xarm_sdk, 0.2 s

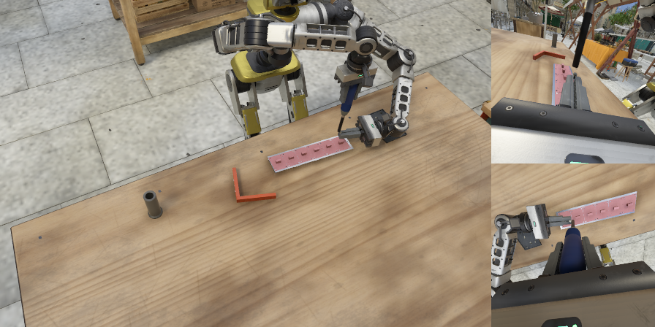R 434 53 1022, 0 0 -100, 0 -100 0, 32. L 435 71 837, -17 -99 0, -99 17 0, 2. Base. Camera 1167 -568 1876, -56 21 -80, 35 94 0
right.set_servo_cartesian([433.6, 52.9, 1021.8, -180.0, 0.1, 0.1])
right.set_gripper_position(247)
left.set_servo_cartesian([435.4, 71.3, 837.1, -28.4, -89.8, 108.7])
left.set_gripper_position(15)
base.move(0.0, 0.0, 0.0)

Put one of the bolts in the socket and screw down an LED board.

right.set_servo_cartesian([433.4, 52.8, 1022.8, -180.0, 0.1, 0.1])
right.set_gripper_position(0)
left.set_servo_cartesian([434.9, 62.4, 839.7, -36.2, -89.8, 116.4])
left.set_gripper_position(41)
